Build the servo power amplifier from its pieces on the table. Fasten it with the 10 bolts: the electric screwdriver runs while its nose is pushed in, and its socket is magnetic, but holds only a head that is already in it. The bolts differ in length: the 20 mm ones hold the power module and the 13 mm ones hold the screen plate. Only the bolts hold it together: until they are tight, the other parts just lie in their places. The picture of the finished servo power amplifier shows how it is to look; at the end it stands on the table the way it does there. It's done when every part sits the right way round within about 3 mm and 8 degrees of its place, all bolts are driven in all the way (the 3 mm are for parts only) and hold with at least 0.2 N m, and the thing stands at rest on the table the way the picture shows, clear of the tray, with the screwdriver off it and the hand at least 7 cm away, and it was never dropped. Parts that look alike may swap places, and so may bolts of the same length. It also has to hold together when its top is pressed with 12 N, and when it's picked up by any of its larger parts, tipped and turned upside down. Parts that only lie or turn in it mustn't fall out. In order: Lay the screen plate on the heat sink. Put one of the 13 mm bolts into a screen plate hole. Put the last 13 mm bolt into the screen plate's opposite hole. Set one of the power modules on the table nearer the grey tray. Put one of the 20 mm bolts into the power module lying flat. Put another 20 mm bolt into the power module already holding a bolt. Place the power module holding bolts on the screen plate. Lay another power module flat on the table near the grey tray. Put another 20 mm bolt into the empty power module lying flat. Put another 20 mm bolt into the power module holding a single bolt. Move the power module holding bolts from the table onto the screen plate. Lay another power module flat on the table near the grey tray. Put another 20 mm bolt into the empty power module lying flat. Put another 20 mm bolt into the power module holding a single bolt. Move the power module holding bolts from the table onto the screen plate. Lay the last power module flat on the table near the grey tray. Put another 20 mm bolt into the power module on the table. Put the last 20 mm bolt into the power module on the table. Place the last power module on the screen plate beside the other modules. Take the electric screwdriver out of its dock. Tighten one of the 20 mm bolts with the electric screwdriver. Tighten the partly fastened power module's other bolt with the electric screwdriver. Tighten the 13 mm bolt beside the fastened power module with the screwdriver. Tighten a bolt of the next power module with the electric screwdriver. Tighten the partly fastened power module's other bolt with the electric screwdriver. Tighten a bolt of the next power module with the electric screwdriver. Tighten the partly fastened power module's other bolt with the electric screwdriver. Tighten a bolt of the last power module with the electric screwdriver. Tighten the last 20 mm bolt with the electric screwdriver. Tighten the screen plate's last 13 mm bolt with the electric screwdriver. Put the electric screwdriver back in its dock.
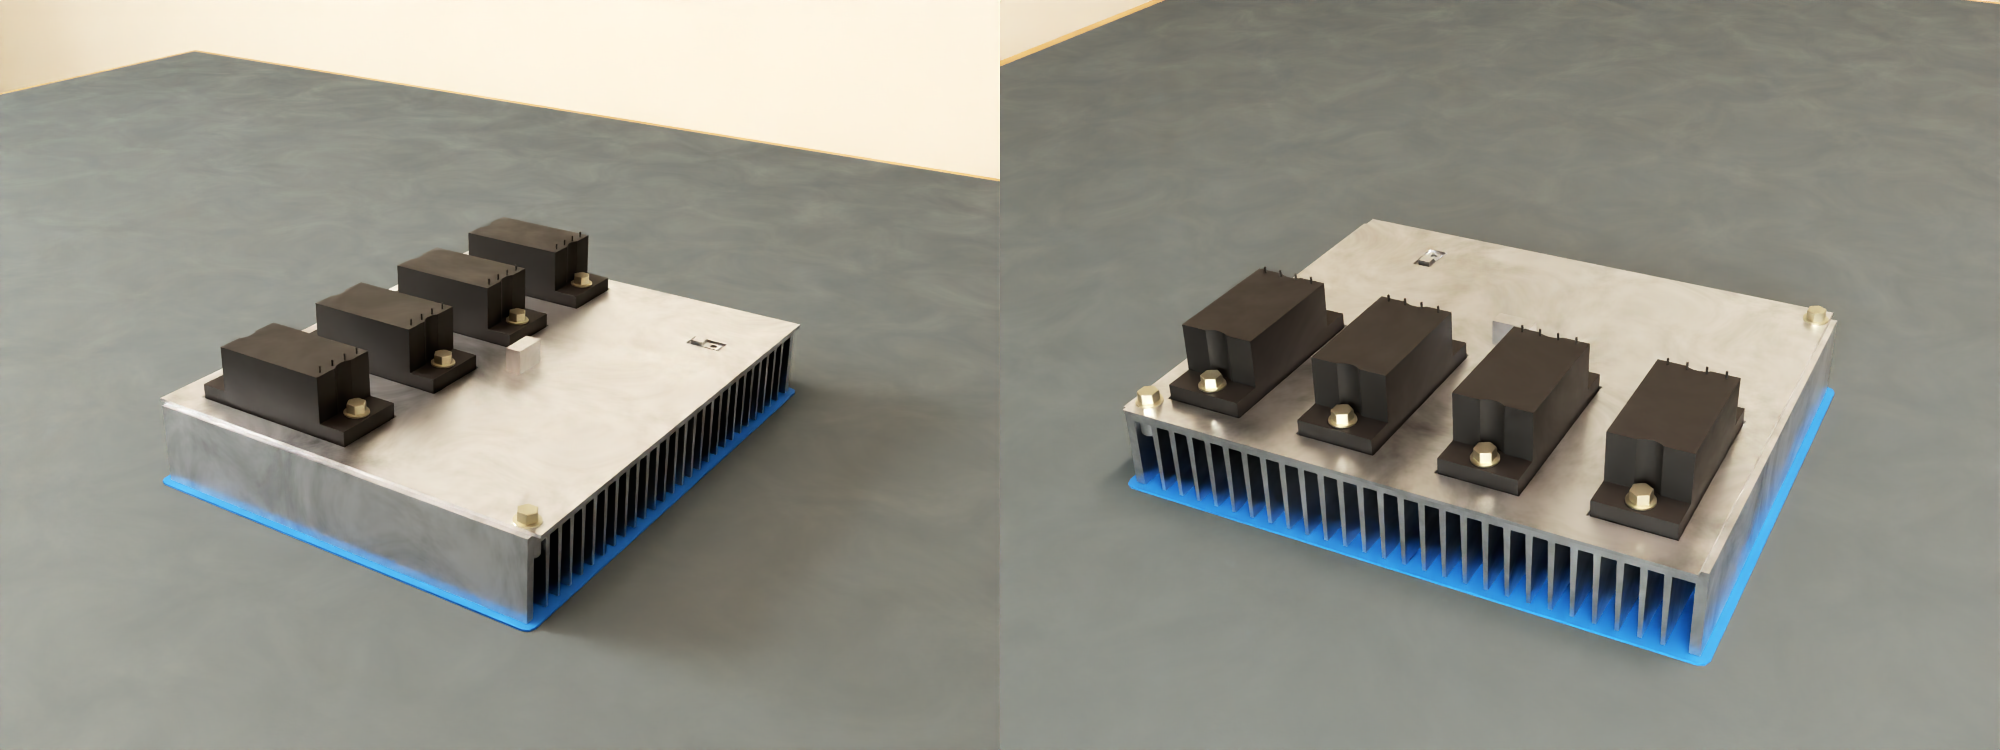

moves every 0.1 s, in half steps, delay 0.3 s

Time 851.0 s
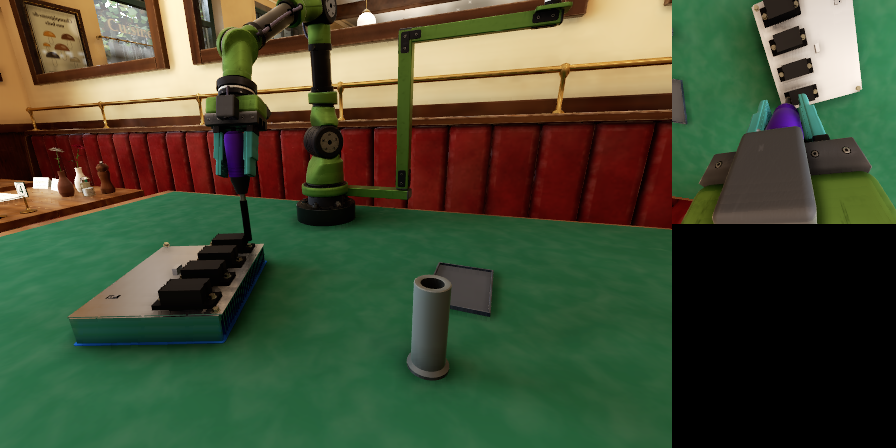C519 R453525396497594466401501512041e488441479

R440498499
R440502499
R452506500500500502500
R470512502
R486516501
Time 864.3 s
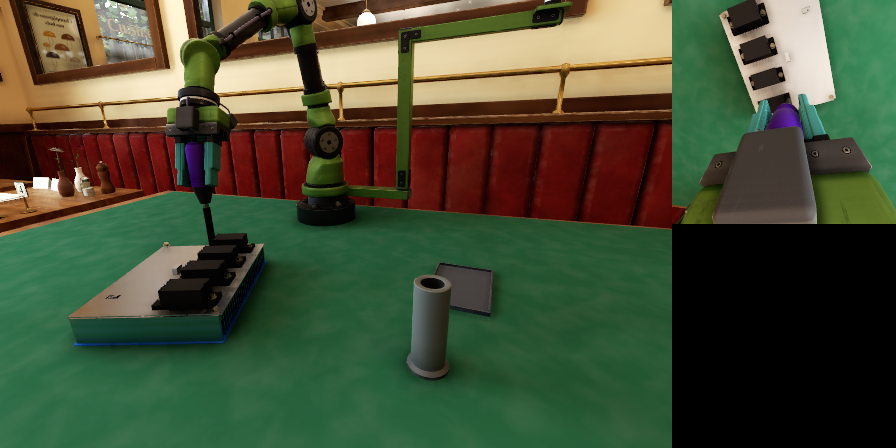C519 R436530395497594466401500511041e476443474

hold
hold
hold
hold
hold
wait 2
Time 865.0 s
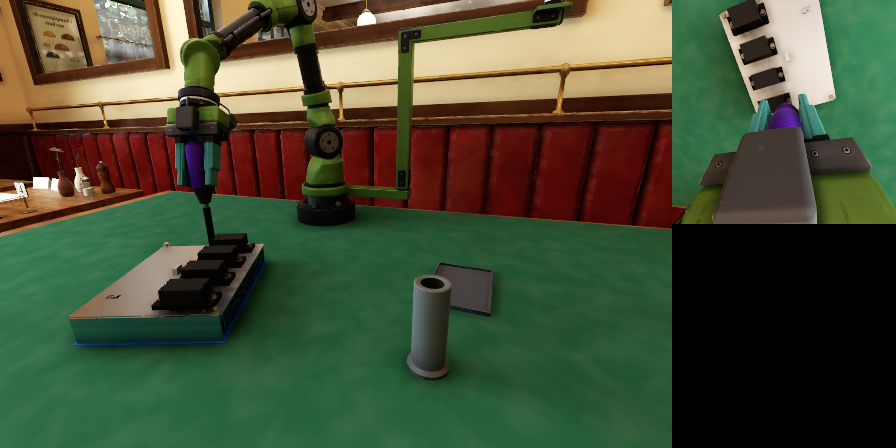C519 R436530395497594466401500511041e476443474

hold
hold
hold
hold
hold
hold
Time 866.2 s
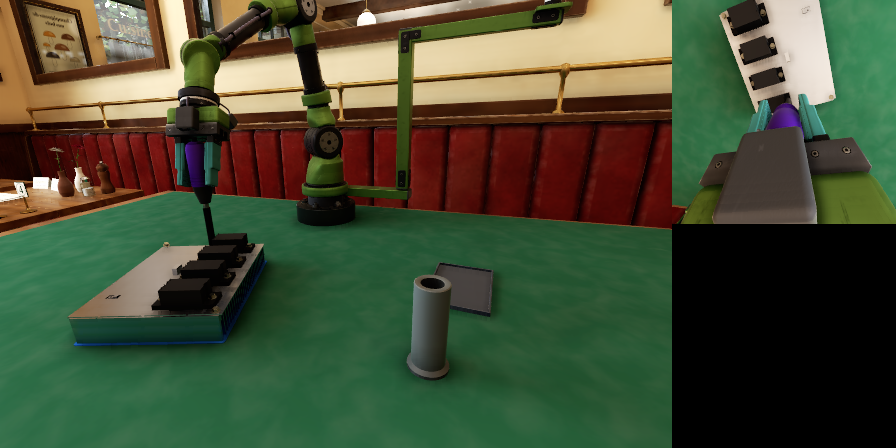C519 R436530395497594466401500511041e476443474

hold
hold
hold
hold
hold
hold
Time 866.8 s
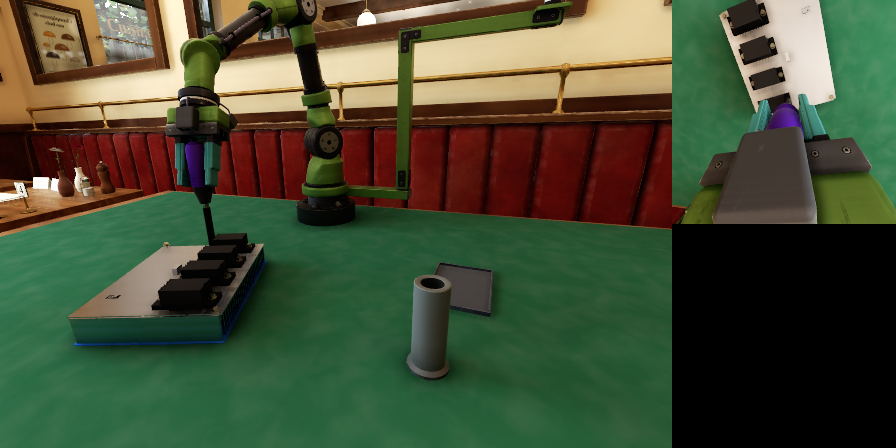C519 R436530395497594466401500511041e476443474

hold
hold
hold
hold
hold
hold
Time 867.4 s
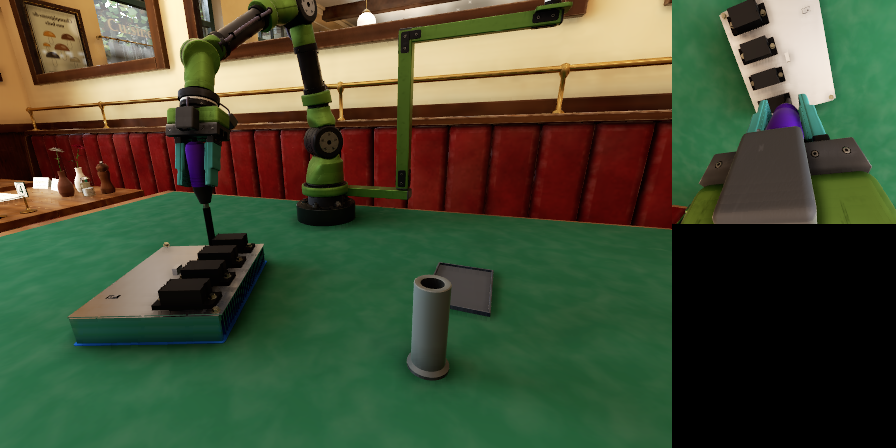C519 R436530395497594466401500511041e476443474

hold
hold
hold
hold
hold
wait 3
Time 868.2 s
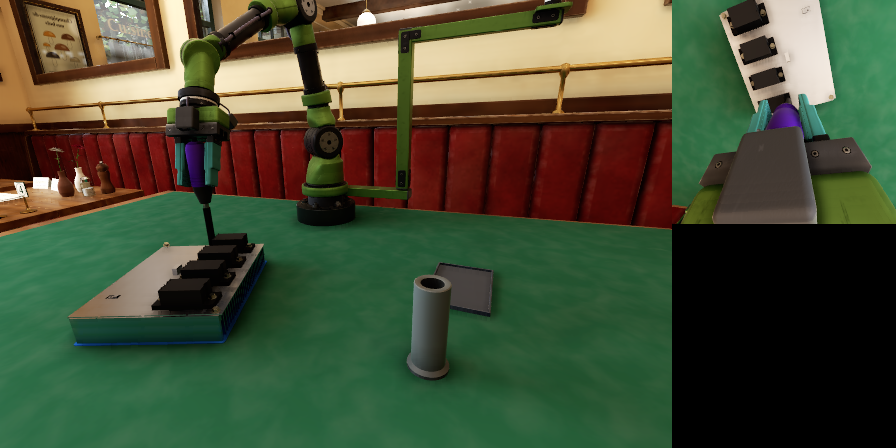C519 R436530395497594466401500511041e476443474

hold
hold
hold
hold
hold
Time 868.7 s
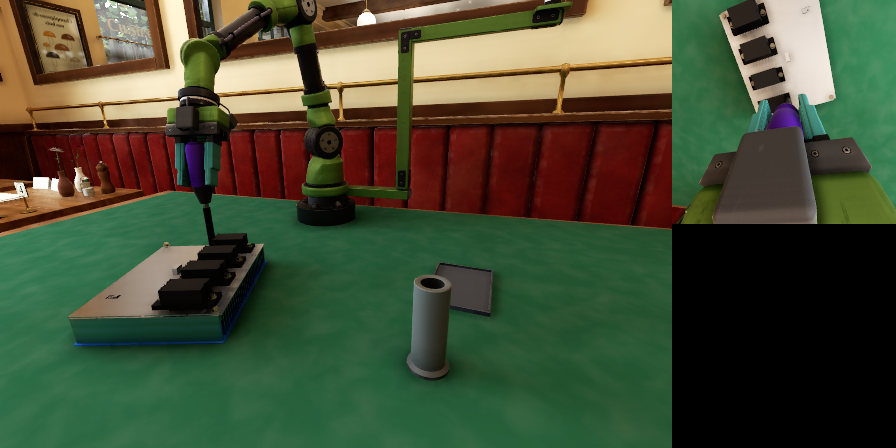C519 R436530395497594466401500511041e476443474

hold
hold
hold
hold
hold
hold
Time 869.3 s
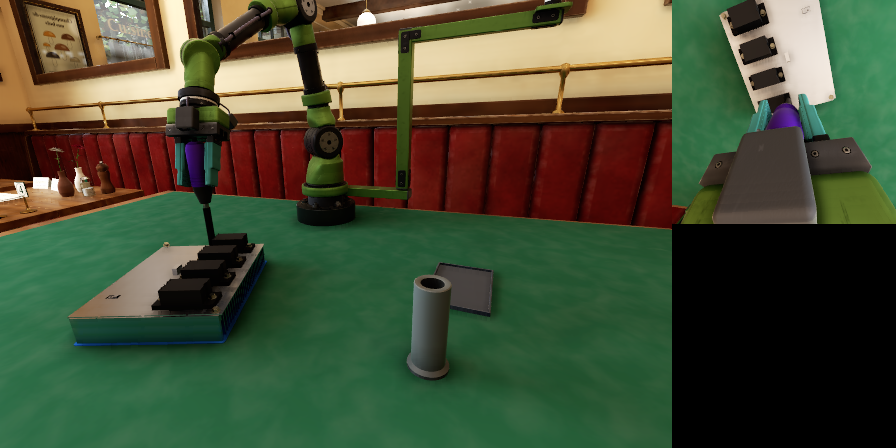C519 R436530395497594466401500511041e476443474

hold
hold
hold
hold
hold
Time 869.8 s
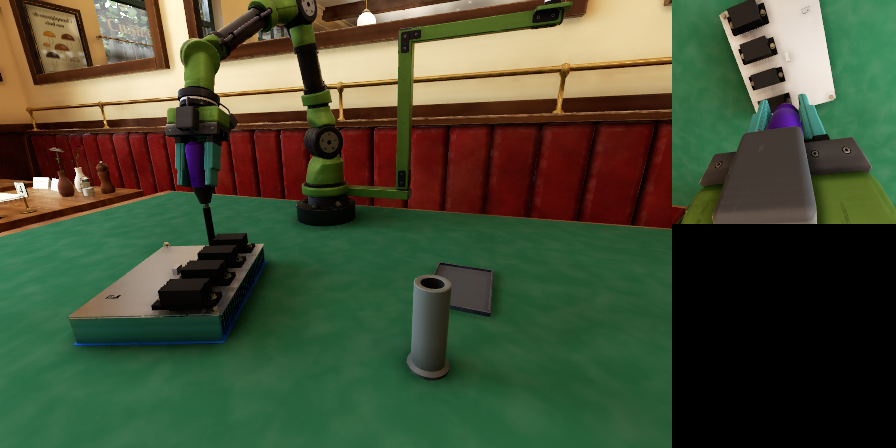C519 R436530395497594466401500511041e476443474

hold
hold
hold
hold
hold
hold
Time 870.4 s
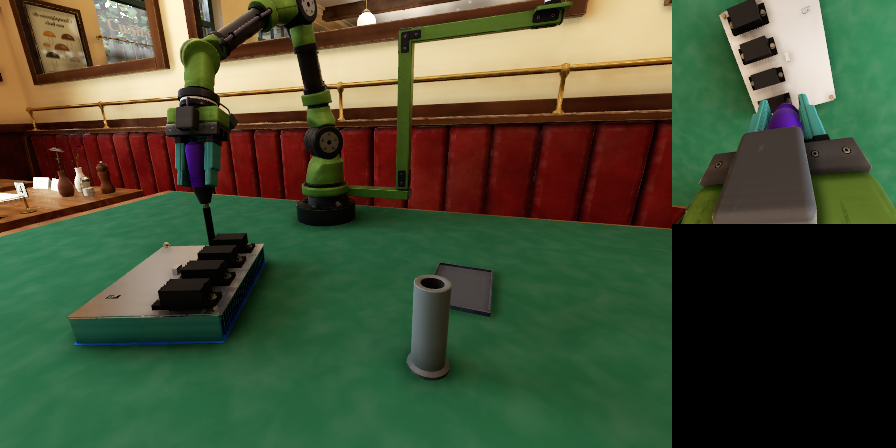C519 R436530395497594466401500511041e476443474

hold
hold
hold
hold
hold
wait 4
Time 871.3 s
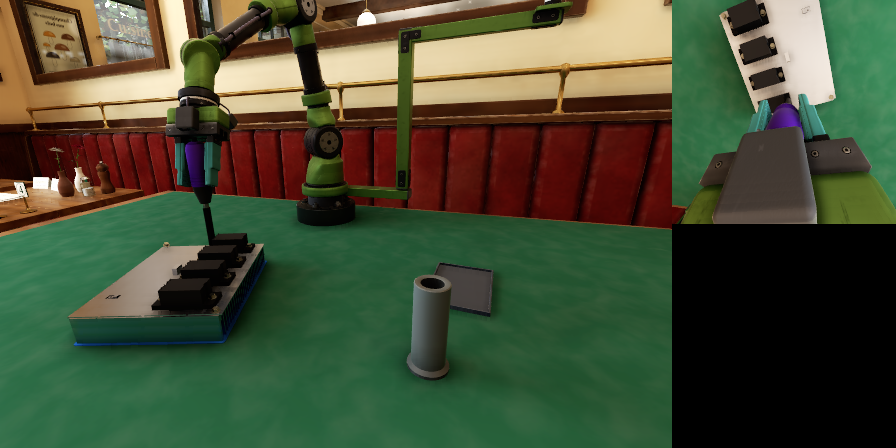C519 R436530395497594466401500511041e476443474

hold
hold
hold
hold
hold
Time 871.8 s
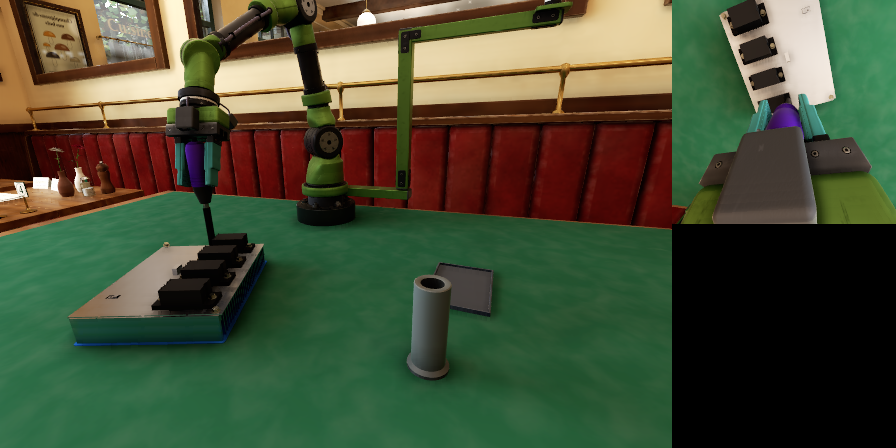C519 R436530395497594466401500511041e476443474

hold
hold
hold
hold
hold
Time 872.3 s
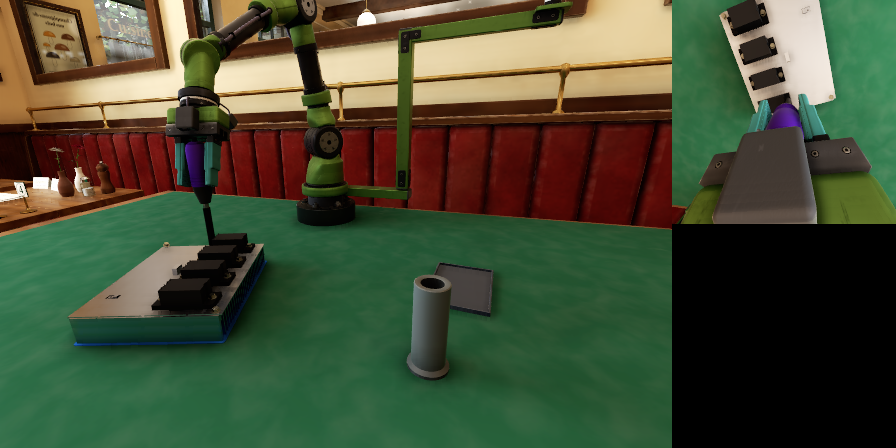C519 R436530395497594466401500511041e476443474

hold
hold
hold
hold
R500504500
R500500502
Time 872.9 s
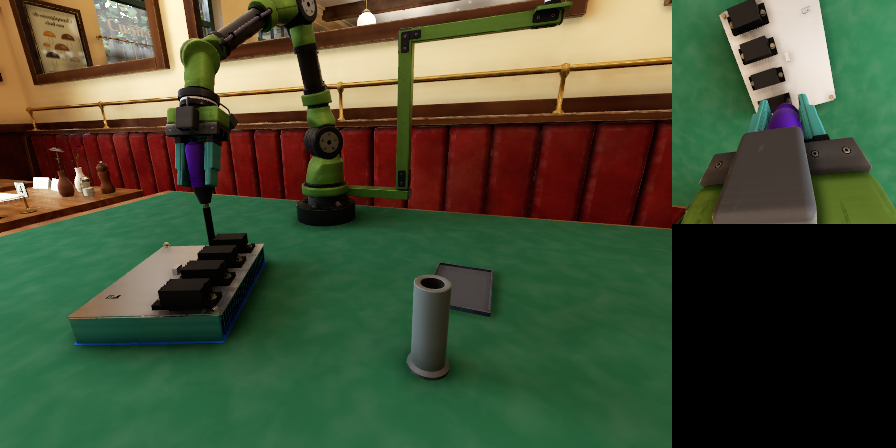C519 R436530395497594466401500511041e476443474

R500492502
R500484502
R498472500
R498458500
R488462501
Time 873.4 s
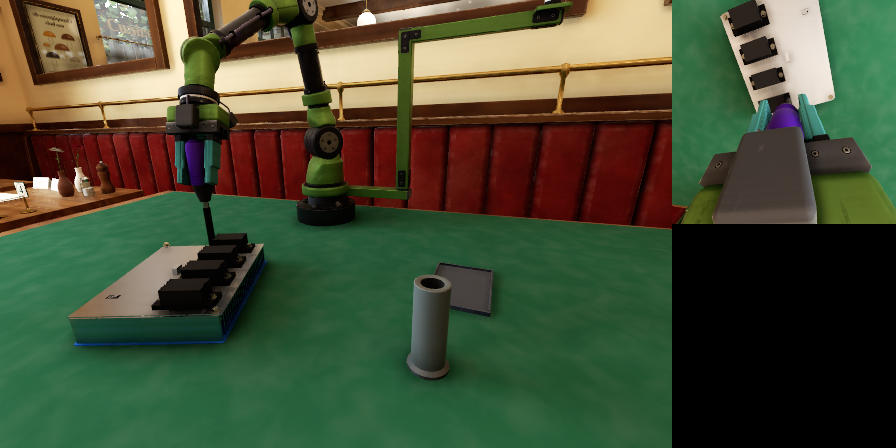C519 R436529396496594466401500511041e477442474

R474470504
R455480508
R441490513e462506497
R433498515502500500500
R429498514
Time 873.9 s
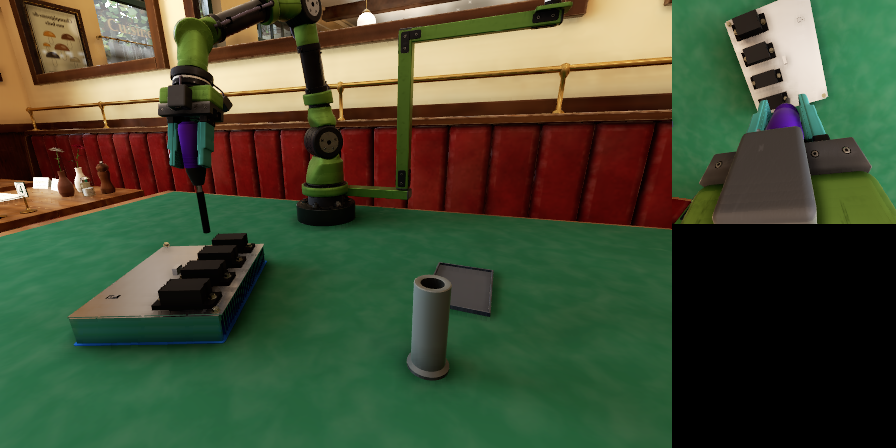C519 R433521396496594466401500511041e478442475

R437500513
R445504516500500500500
R461510511
R480516504e489504489
R492520501
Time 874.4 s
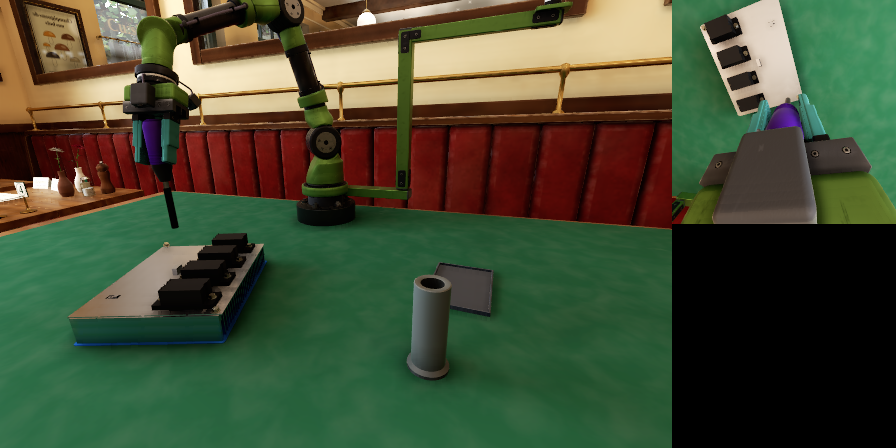C519 R415520400497594467401500511041e467444474

R498520500
R498516502
R500512502
R500508500
R500504500
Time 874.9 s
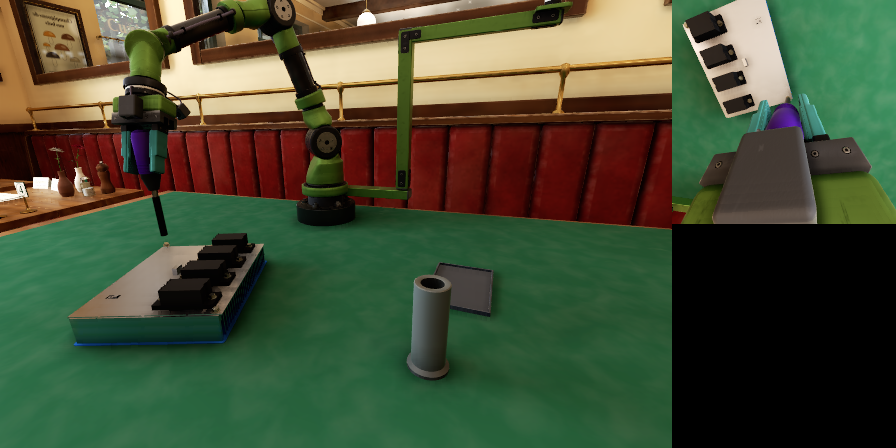C519 R410525401497594467401500511041e463446472

R500502500
hold
hold
hold
hold
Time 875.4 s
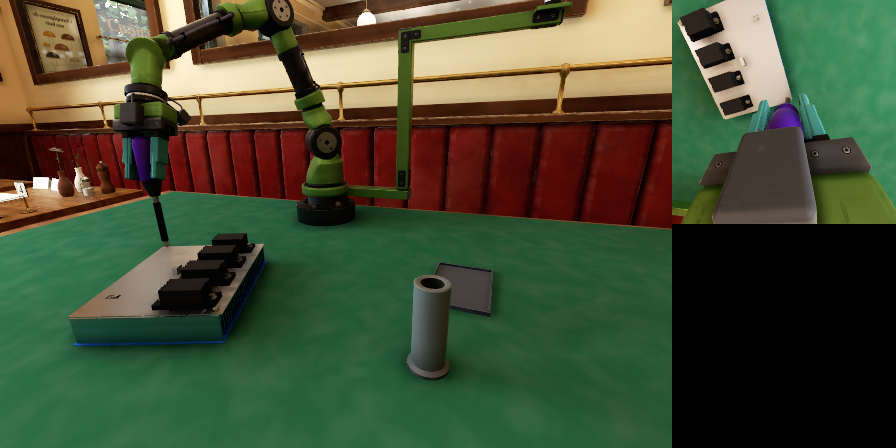C519 R409527401497594467401500511041e462446472

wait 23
R502500500
R504502500
hold
R502500500
R500502500
R500504500
R500504500
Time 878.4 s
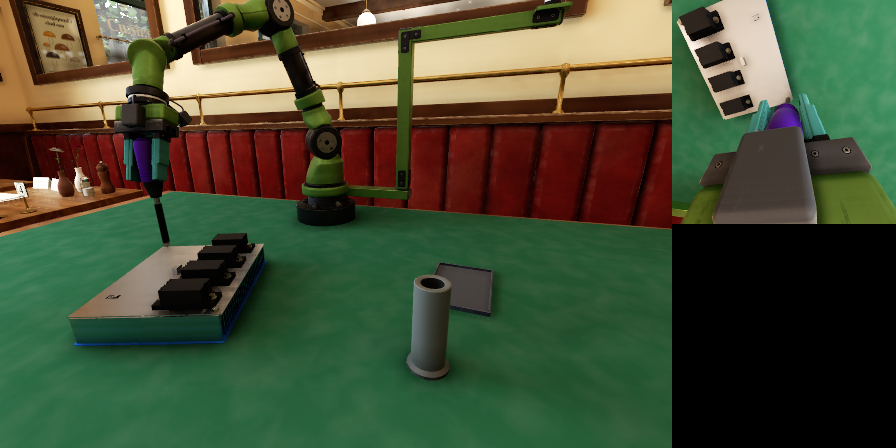C519 R410528401497594467401500511041e462446472

R502506502
R500506502
R500506502
R500508502
hold
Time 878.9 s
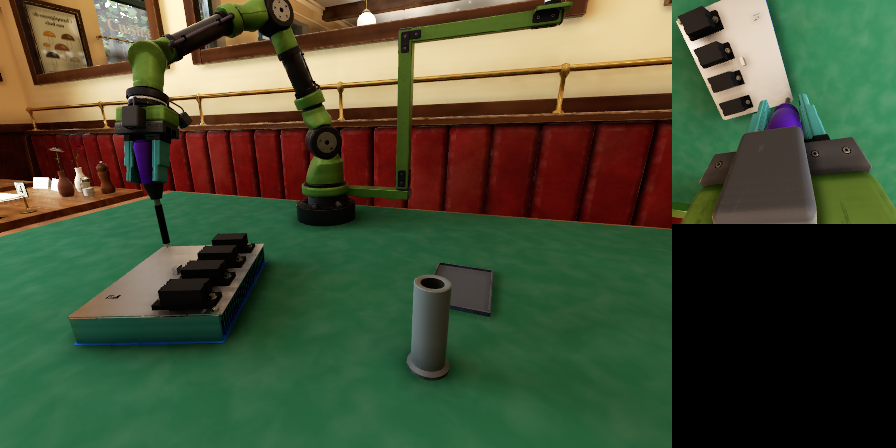C519 R410529401497594467401500511041e462446472

R498506504
hold
R496506504
hold
hold
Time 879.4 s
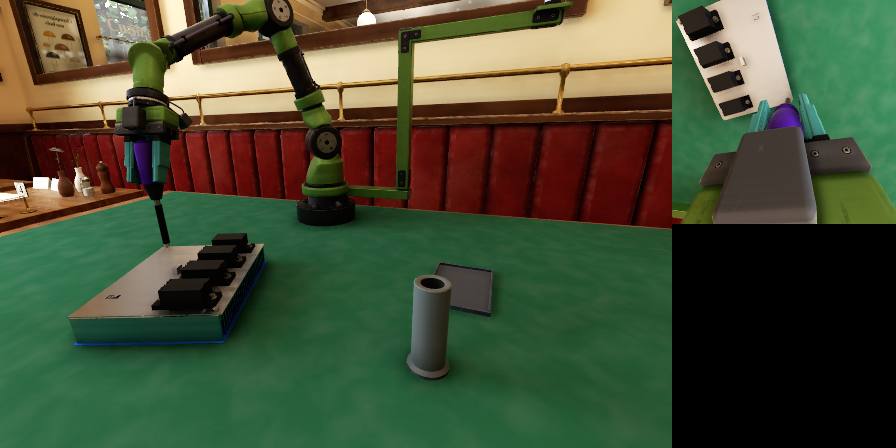C519 R410529401497594466401501511041e462446472

hold
R498508502
hold
R500508502
hold
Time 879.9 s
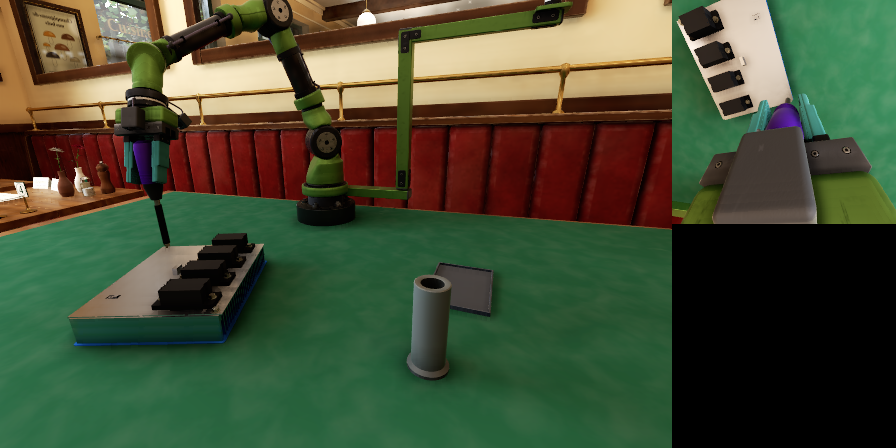C519 R410529401498594466401502511041e462446472

hold
hold
hold
hold
hold
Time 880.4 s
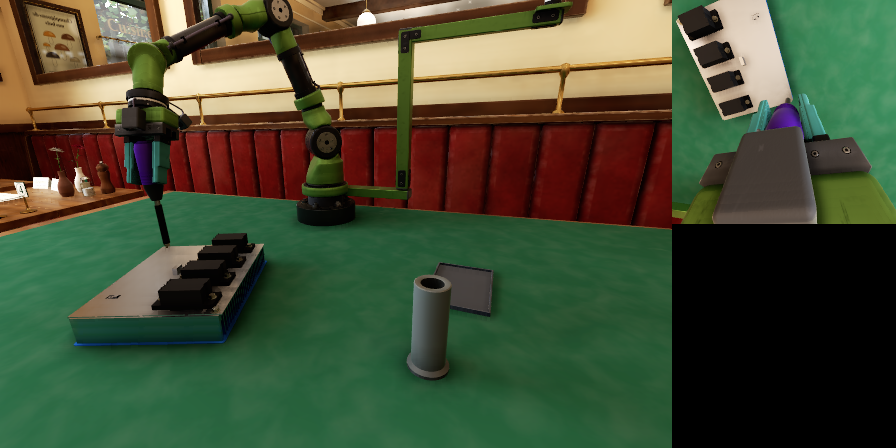C519 R410529401497594466401501511041e462446472

hold
R500508502
R502508500
R504508500
R506508500
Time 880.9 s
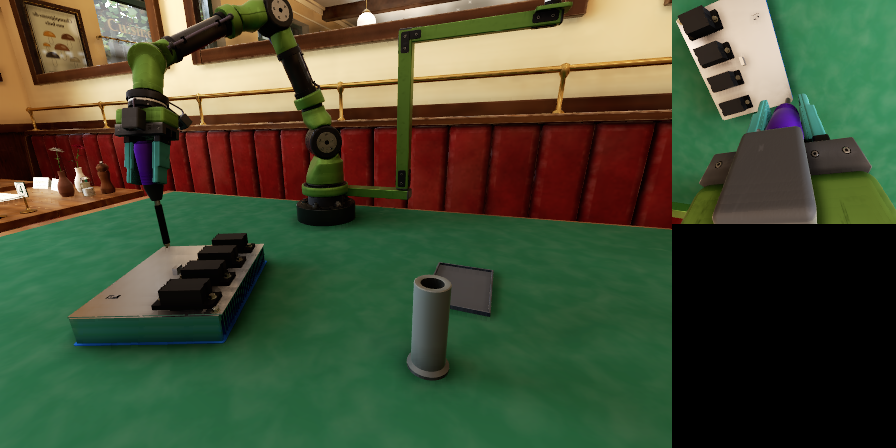C519 R410529401497594466401501511041e462446472

hold
R504508502
R503506506
R501506508
R499508508
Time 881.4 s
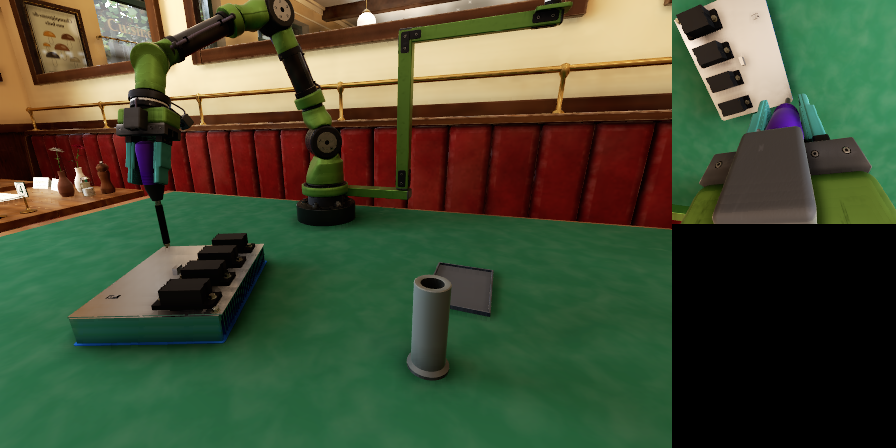C519 R410529401496594467401500511041e463446472

R497508508
R495508508
R493508507
R494508505
R492508505
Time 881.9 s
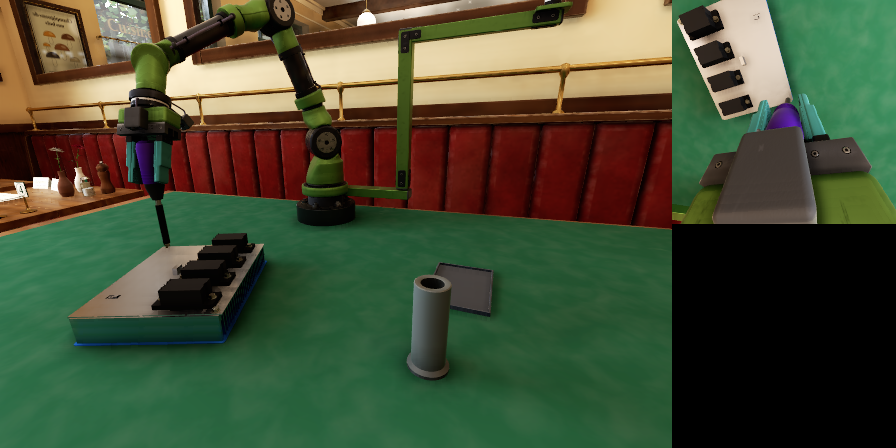C519 R410529402497594465401501511041e463446473

R492508501
R492508499
R492506497
R492506497
R492506495
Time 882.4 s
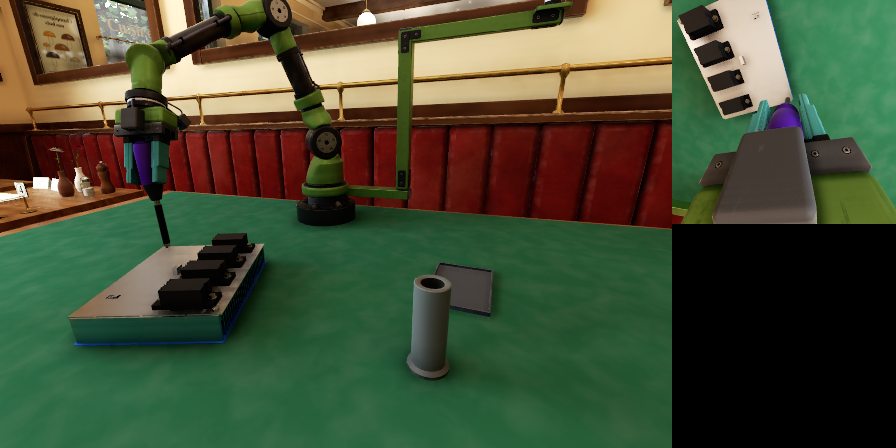C519 R409529402499594466401503511041e461447472

R494506496
R496506496
R500506496
R502506498
R504506498
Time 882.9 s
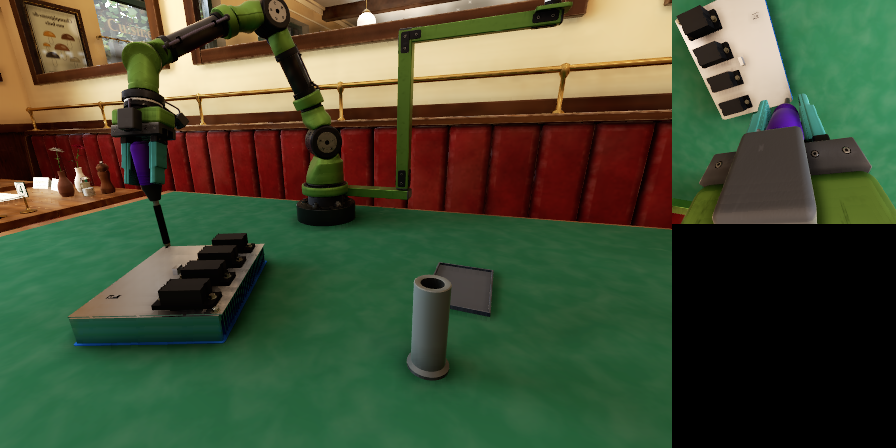C519 R409529401499595467401502511041e460447471

R504506498
R504506500
R502506502
R500508504
R498506506
